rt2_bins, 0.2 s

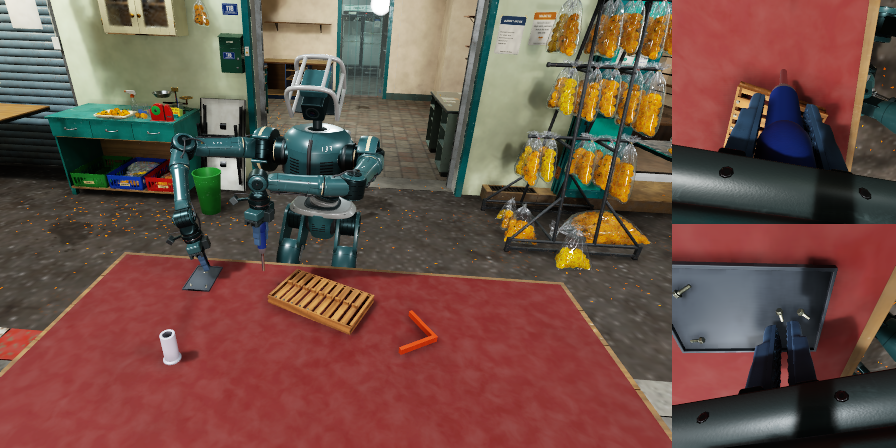R 452 -307 792, -10 22 -97, -91 -41 0, 8. L 472 -74 957, -1 -1 -100, -99 16 0, 36. Base. Camera 1544 399 1625, -87 -18 -47, -22 98 3

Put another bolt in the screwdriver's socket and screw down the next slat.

0 128 128 126 128 128 128 234 128 128 128 128 128 128 255 128 128 128
